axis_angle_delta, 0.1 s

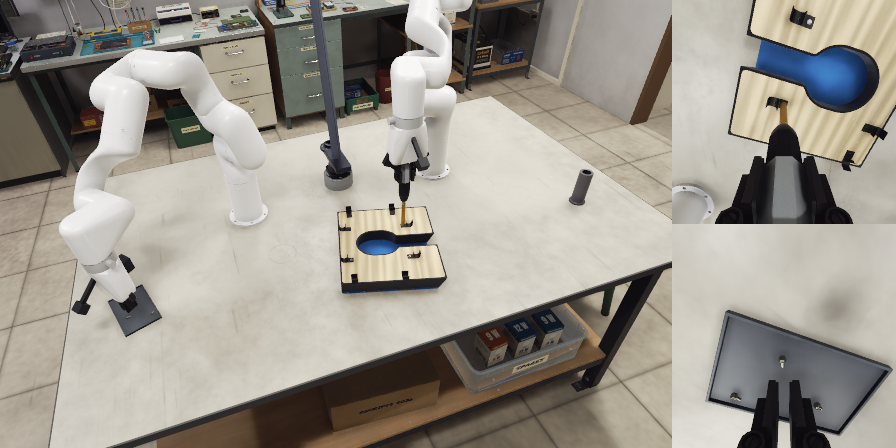R 358 -692 52, -4 5 -100, -77 -64 0, 8. L 338 86 227, -1 0 -100, 0 -100 0, 29. Camera 1276 -384 923, -74 21 -64, 32 95 -6

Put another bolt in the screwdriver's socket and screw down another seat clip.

right position: 0.1 -0.1 -1.1; rotation: -0.46 0.88 -0.12 0.2; gripper: 0.9
left position: -0.1 0.0 -0.4; rotation: -0.31 0.94 -0.16 0.3; gripper: 0.1
